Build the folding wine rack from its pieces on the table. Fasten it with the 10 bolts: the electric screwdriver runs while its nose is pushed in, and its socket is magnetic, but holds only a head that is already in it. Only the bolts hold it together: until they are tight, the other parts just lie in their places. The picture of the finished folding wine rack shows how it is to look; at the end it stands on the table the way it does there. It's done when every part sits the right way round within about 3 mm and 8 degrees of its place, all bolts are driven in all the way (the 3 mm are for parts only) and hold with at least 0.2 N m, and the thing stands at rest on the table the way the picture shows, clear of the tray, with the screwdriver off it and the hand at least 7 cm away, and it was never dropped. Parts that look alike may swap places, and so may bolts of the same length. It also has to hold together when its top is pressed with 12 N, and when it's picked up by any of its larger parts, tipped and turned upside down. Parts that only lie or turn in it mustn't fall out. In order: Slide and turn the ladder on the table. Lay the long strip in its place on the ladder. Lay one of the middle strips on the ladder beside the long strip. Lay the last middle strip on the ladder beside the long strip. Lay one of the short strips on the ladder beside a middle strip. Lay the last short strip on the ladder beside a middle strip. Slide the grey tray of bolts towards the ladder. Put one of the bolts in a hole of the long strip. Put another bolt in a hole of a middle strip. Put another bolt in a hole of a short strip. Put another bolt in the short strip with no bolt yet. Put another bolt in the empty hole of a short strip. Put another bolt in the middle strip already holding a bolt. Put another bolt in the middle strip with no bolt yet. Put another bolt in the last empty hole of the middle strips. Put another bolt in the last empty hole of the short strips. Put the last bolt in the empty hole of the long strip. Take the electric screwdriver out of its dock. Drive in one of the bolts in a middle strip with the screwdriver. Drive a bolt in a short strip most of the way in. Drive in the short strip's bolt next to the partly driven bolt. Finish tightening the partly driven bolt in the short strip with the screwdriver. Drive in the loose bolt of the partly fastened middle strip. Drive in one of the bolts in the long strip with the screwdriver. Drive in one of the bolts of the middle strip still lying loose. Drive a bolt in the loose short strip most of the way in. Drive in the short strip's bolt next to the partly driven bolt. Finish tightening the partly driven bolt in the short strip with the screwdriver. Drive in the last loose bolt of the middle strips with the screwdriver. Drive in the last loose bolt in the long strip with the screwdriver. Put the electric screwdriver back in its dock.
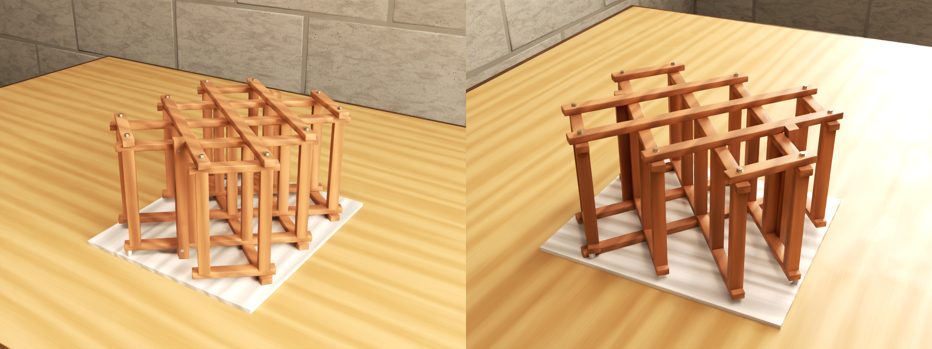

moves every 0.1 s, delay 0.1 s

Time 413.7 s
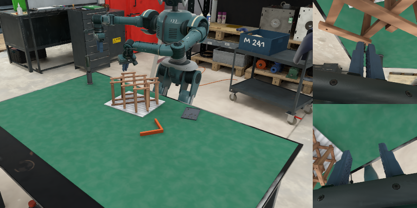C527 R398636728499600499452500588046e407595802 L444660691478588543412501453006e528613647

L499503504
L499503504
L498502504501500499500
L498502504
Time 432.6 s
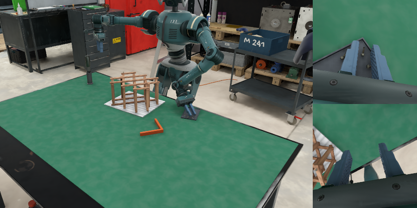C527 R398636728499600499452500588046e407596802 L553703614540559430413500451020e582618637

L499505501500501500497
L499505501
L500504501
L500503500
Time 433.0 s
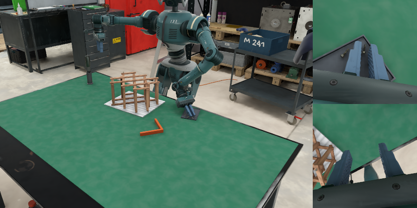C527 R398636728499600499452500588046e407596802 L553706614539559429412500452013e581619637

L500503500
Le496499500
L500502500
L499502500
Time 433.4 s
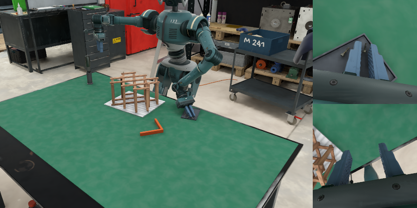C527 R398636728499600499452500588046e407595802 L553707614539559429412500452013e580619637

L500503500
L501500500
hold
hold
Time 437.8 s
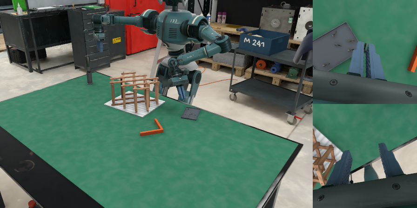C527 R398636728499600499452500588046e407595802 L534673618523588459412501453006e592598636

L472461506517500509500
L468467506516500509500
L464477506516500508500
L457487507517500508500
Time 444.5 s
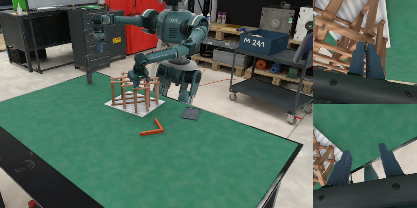C527 R398636728499600499452500588046e407595802 L467663629483587546412507454006e543607639

hold
L500502500
L500502500
hold
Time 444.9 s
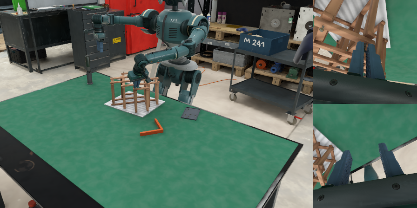C527 R398636728499600499452500588046e407595802 L467664629483588545412507454006e542607639

L500502499
L501503499
L501503500
L500502500
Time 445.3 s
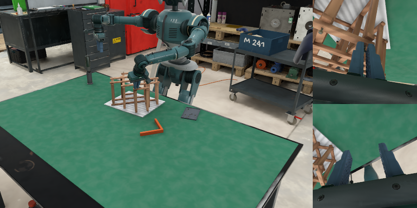C527 R398636728499600499452500588046e407595802 L467665628483588545412507454006e542608639

L500502500
L500502500
L500502500
L500502500
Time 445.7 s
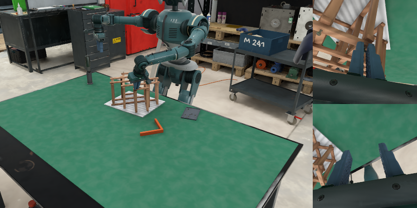C527 R398636728499600499452500588046e407595802 L467666628483588545412507454006e542608639

L500502500
hold
L500500500
hold
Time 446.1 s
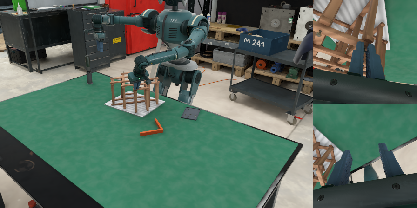C527 R399636728499600499452500588046e407595802 L467666628483587545412507454006e542608639

hold
hold
hold
hold
hold
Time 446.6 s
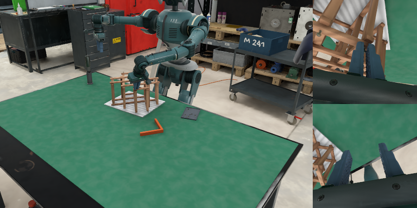C527 R398636728499600499452500588046e407595802 L467666628483588545412507454006e542608639

hold
hold
hold
L500500500500499500500
hold
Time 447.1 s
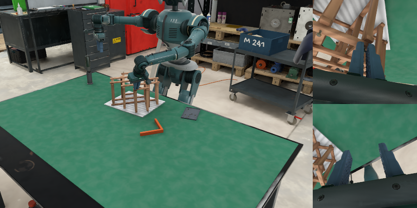C527 R398636728499600499452500588046e407595802 L467666628483588545412507454006e542608639

L500501501500498500500
L500501501500498500500
L500501500500498500500
hold
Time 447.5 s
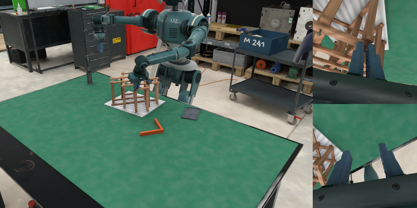C527 R399636727499600499452500588046e407595802 L467666628482588545413507451006e543608639

hold
L500501499
L501501499
hold
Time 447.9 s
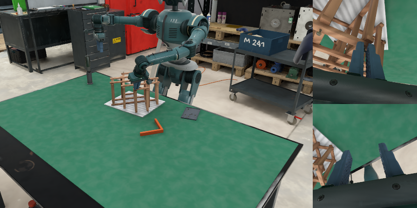C527 R399636728499600499452500588046e407595802 L467666628482587545413507451006e543609639

L502501500
hold
L501501501
hold
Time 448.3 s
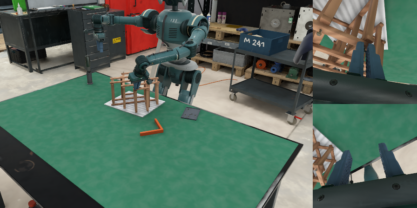C527 R398636728499600499452500588046e407595802 L467666628481588544414507450006e544609638

L500501501
hold
L499501501
L499501500
L499501499
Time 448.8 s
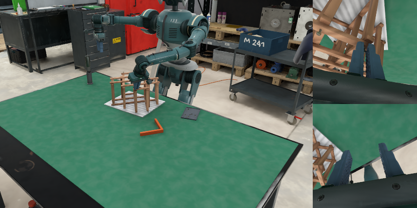C527 R399636728499600499452500588046e407595802 L467666628482588545414507450006e544609638

L500501499
hold
L501501499
hold
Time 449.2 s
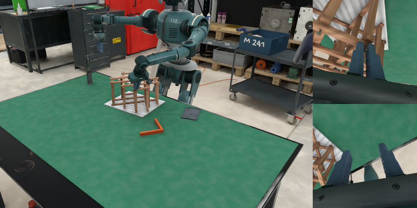C527 R398636728499600499452500588046e407595802 L467666628482587545413507451006e544609639

L500501500
hold
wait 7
L500501500500500500507
hold
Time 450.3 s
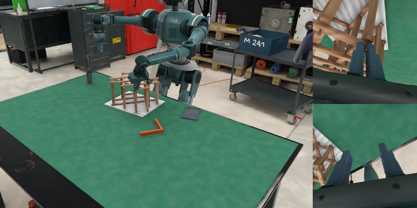C527 R399636728499600499452500588046e407595802 L467666628481587545413507450006e544609638

L500501500500500500514
L500501500500500500504
L500499500
L500498500500500500494
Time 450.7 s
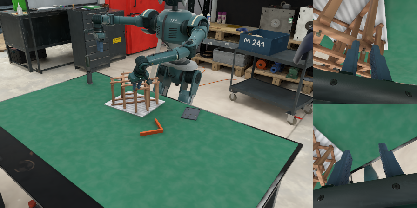C527 R398636727499600499452500588046e407595802 L467667628481587545414507450015e544609638

L500497500500500500510
L500495500
L500492500500500500504
L500492500
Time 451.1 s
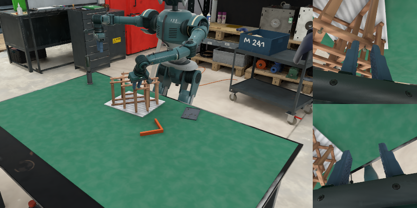C527 R398636728499600499452500588046e407595802 L468665628481587545414507450024e544608638

L500494501
L500497501
L500498500
hold
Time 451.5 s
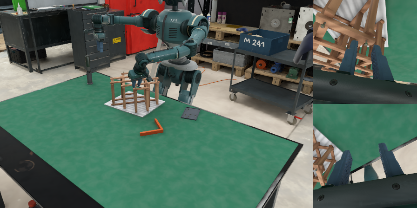C527 R398636728499600499452500588046e407595802 L467663629481587545414507450024e544607638

L500500500
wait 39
L502500500499501499500
L509498499497502498500
L518496499495503497500
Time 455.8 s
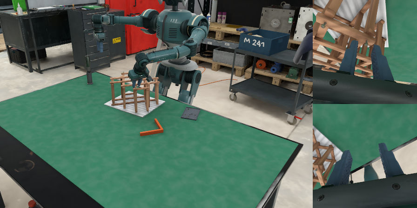C527 R398636728499600499452500588046e407595802 L468662629483588544413507451024e546606637

L530493498492505494500
L539491498489506492500
L544490498488507492500e535482491
L546489498487508492500
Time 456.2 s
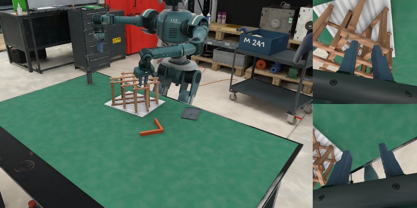C527 R398636728499600499452500588046e407595802 L483659628494595532410509457024e559601634

L546490498487508492500
L547492497486507492500
L548495496486507492500
L547497496486507492500
